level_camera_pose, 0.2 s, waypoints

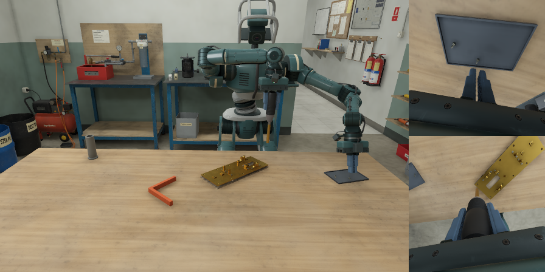R 279 298 1098, 0 100 -1, -100 0 -5, 37. L 614 538 990, 3 94 -33, 100 0 9, 6. Base. Camera 1347, 0 37 93, 100 0 0
R570575524500600499400500495037 L654634498503594467600500509006 B500500500

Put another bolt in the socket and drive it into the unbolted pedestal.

R570574525500600499400500495027 L653636497502594466600500508008
